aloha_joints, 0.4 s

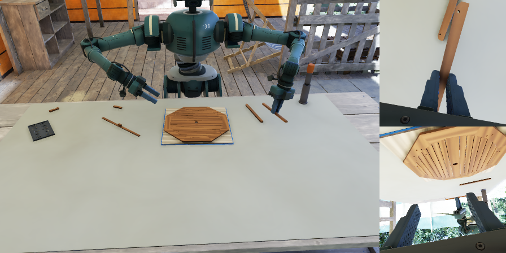R joints 66 75 -74 111 -50 51 -72, 422 -194 170, 12 81 -57, -99 9 -9, 70. L joints 72 75 -81 101 -87 74 -136, 436 366 84, 7 -20 -98, -33 92 -22, 12. Torso joints 339. Base. Camera 1610 -85 793, -83 3 -55, 5 100 -1
[1.259, 1.307, -1.410, 1.768, -1.524, 1.296, -2.365, 0.11, 1.144, 1.304, -1.293, 1.940, -0.871, 0.896, -1.251, 0.63, 0.339, 0.000, 0.000, 0.000]

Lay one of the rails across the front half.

[1.238, 1.211, -1.365, 1.874, -1.478, 1.222, -2.271, 0.00, 1.267, 1.077, -1.275, 1.882, -1.057, 1.149, -1.378, 0.23, 0.339, 0.000, 0.000, 0.000]
